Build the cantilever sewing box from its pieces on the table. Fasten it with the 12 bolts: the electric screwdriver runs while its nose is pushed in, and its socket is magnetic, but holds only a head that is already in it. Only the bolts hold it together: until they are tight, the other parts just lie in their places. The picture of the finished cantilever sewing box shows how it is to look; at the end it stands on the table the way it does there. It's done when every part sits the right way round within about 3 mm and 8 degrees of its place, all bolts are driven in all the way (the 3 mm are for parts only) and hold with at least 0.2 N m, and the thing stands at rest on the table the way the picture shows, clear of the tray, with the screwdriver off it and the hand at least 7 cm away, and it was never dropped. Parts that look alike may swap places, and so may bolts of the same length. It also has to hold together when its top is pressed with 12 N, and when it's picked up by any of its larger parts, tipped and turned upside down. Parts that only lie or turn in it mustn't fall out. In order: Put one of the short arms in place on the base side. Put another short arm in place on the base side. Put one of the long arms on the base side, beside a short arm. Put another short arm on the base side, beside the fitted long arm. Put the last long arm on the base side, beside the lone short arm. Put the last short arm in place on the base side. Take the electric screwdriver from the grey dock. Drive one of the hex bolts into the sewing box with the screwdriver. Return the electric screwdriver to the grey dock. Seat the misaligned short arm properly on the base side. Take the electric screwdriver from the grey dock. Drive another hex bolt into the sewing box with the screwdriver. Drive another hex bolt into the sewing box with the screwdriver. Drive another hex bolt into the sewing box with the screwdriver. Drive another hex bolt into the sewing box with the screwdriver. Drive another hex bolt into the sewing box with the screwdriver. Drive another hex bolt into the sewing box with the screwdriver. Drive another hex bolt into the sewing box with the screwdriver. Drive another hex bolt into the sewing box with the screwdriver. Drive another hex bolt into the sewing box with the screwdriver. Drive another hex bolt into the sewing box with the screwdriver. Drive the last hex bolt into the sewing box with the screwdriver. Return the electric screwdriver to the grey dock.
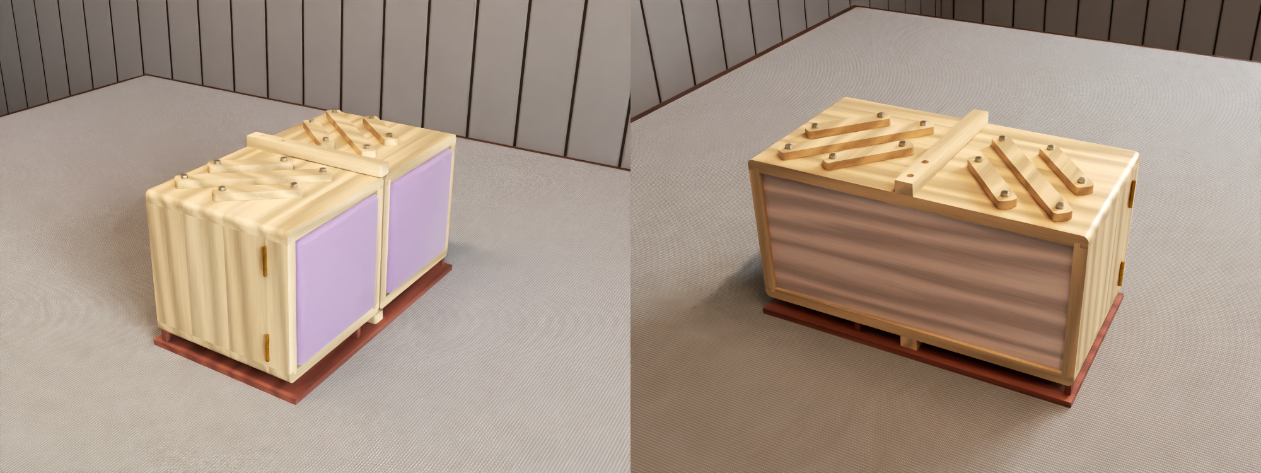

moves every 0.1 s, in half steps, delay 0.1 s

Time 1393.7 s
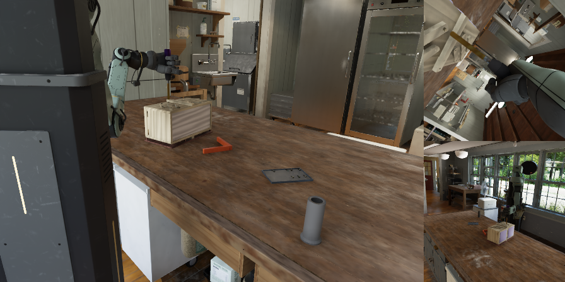C519 R470523569599504487512504599000t544576623i527549578m507548577r486545570e415563475

Rm499508494
hold
hold
Rr500504496
hold
hold
hold
hold
Rm500508495r500505496
hold
hold
hold
hold
hold
hold
hold
hold
hold
Rr499504496
hold
hold
Rm501508494
hold
hold
Rm500508494
hold
hold
hold
hold
hold
hold
Rm499508494r500505496
hold
hold
hold
hold
hold
Rm500508494
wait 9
Rr500504495
hold
hold
hold
hold
hold
Rm501508494
hold
hold
hold
Rm500508495r499505496
hold
hold
Rm499508494
hold
hold
hold
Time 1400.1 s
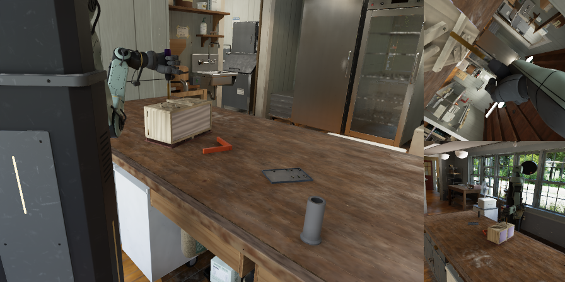C519 R470523569599504487512504599000t544576623i527549578m507548578r487545571e415563475

hold
hold
hold
hold
hold
hold
hold
hold
hold
Rm500508494
hold
hold
hold
hold
hold
hold
Rr500504496
Rm501508495
hold
hold
Rm500508494
hold
hold
hold
hold
hold
Rm499508494
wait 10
R500496500m500508494
R500486500r500505496e500486500
R501474498e500474500
R501474498e500474500
R501486498
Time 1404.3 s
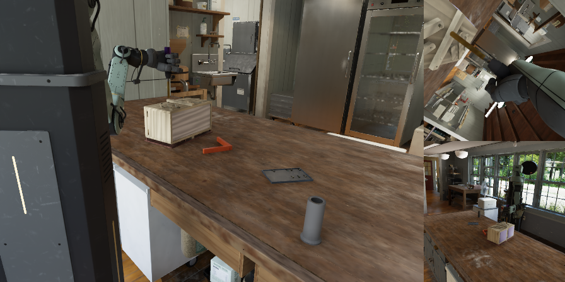C519 R471520569599504488512504599000t544576623i527549578m507548578r487545571e415561475

R500494500
Ri501507492
hold
R498498499r499504496
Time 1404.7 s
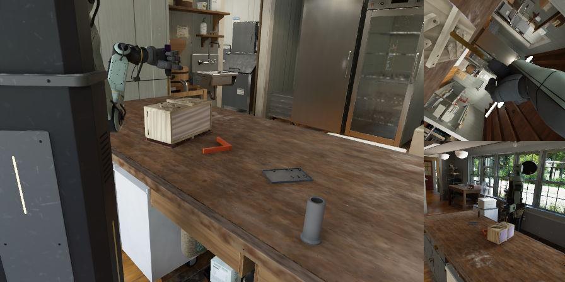C519 R471519569599504487512504599000t544576623i527549578m507548578r487545571e415559476

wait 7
Rm501508495
hold
Rr500505495
Rm500508494
hold
hold
hold
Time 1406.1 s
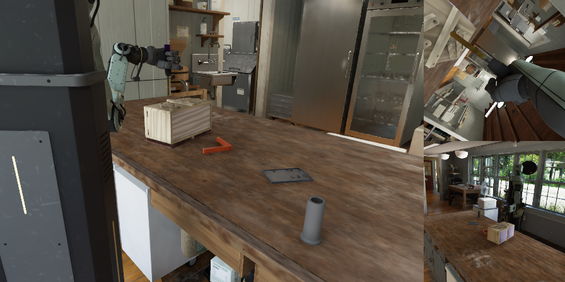C519 R470519569599504487512504599000t544576623i527549578m508548578r487545571e415559476

R506496494501502503500
R518494486500504504500m499508494
R537488471499508509500
R555480457499512513500
R569482446499514513500
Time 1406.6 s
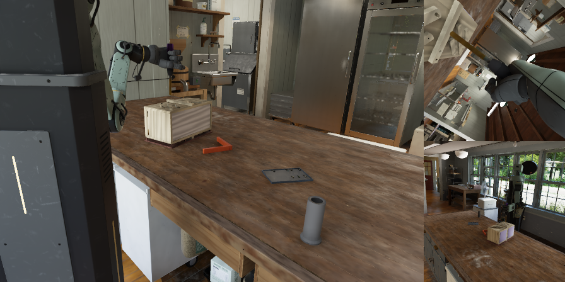C519 R475518566599506484516505599000t544576623i527549578m507548578r487545571e416559476

R575492443498516515500
R578502440499518516500
R576508439499518516500
R573514440499518516500
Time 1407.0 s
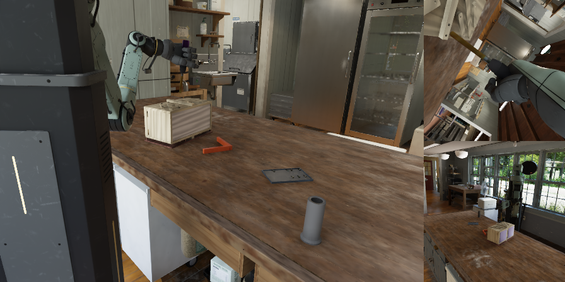C519 R491516553595517472527509596000t544576623i527549578m507548577r487545570e424558477

R571518438502520515500
R570520437502520515500
R570522437501518517500
R568524436501518517500
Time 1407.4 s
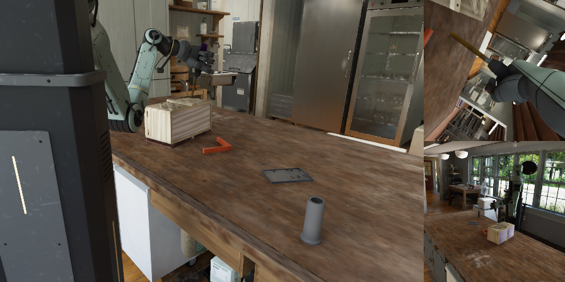C519 R507521538587527459539512591000t544576623i527549578m507548577r487545570e432558475

R568526436502520515500
R565528437503520514500
R565528437505520515500r499505496
R565530434504520517500m500508495
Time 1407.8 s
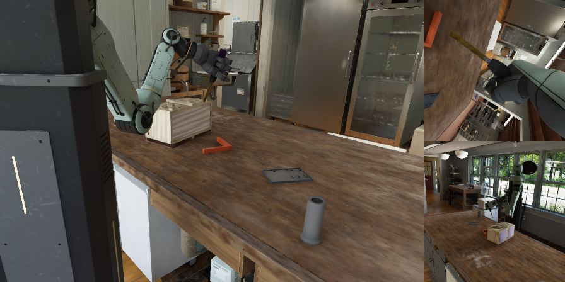C519 R522528524577537448550516585000t544576623i527549578m507548577r487545570e440558472

R565530434504520517500
R563532433505520515500
R558532430505520515500
R557534427507520516500
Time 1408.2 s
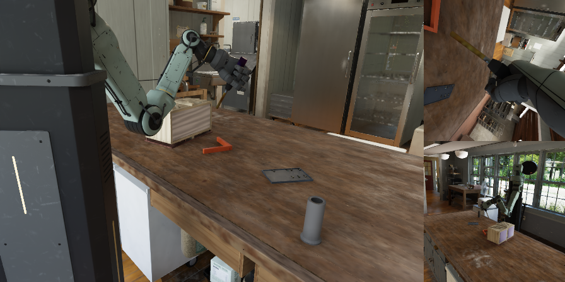C519 R534534510565545439560520578000t544576623i527549578m507548578r486545571e449558468

R560536427508520514500
R558540426508522514500
R556542429508522514500
R553540430508522514500r500504496
